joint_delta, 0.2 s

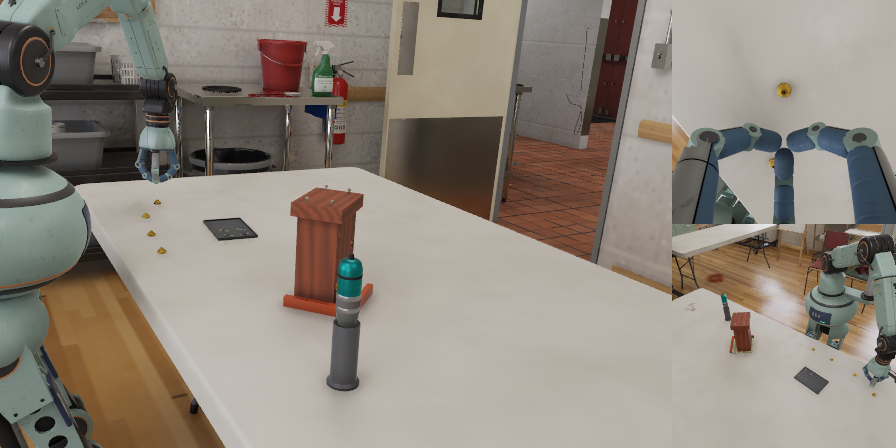R joints -48 54 88 -3 37 100, 360 417 68, -5 -1 -100, 64 -77 -2, 7, tips 0 -11 133, 10 6 132, -10 6 132. Torso joints 321. Base. Camera -101 -1245 494, 50 81 -29, 86 -51 6

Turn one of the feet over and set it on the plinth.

R483522481472482500501t500500500i500500500m500500500 B500500500
